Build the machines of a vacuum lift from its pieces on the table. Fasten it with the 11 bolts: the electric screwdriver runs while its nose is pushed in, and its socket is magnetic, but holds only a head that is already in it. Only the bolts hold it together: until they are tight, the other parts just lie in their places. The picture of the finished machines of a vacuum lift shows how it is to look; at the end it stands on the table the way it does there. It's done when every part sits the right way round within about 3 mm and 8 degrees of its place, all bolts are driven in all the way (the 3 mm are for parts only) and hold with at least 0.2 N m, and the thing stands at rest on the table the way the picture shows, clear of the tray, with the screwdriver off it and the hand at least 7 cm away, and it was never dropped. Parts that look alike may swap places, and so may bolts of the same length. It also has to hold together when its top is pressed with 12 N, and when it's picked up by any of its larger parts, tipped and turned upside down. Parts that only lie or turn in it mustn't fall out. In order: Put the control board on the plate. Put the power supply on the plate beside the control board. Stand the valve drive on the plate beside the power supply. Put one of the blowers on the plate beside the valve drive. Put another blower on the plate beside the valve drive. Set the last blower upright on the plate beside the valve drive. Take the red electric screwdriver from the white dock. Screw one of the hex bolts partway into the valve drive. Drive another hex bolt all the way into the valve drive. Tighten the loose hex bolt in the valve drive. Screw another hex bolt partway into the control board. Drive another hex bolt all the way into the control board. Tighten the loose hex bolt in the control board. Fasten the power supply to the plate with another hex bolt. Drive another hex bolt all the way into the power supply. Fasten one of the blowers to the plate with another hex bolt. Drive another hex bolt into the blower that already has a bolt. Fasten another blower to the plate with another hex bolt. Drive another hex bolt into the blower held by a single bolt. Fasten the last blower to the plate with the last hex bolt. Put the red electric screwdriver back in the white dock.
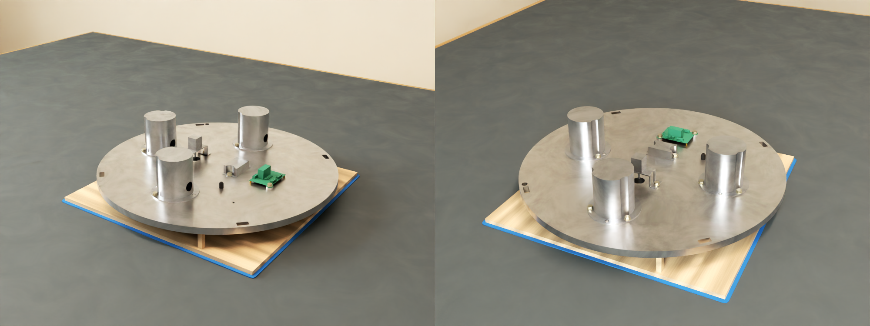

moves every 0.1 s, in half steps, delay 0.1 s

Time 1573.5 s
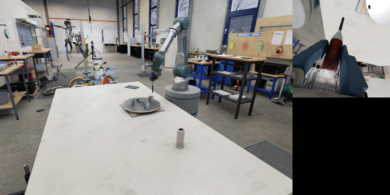C519 R513581624480578560405500469037e576464630

R458496603504538501500
R458498598502538502500
R457498600502538502500
R457498601502538502500
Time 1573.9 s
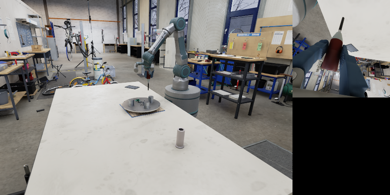C519 R503581645498578563400500497037e567465631

R456500600502538500500
R455500600502538500500
R457498598502540502500
R459494596502540501500
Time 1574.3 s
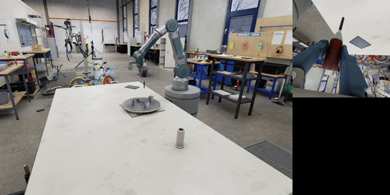C519 R494582667517578561403500526037e554469636

R461494594503538501500
R460496594503538501500
R458498597503538501500
R455498599502538499500
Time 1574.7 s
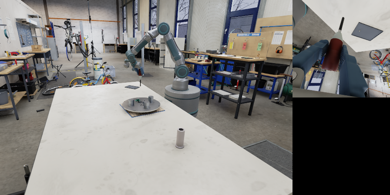C519 R485582687533578554415500553037e539475644

R456498599502538499500
R458506590503534500500
R469524572501526501500
R481538548501518501500
